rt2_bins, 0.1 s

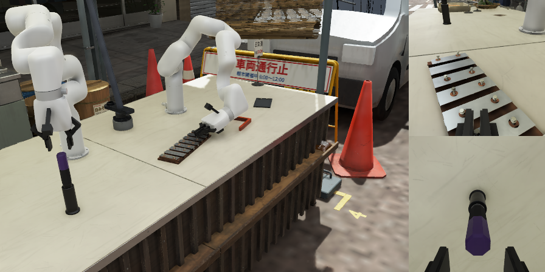R 435 -587 257, 0 0 -100, -68 -73 0, 54. L 439 87 51, -25 -93 -28, -97 26 0, 6. Camera 1492 -1143 757, -58 70 -41, 78 63 -3

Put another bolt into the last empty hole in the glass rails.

0 128 128 128 128 128 128 101 128 128 127 128 128 128 254
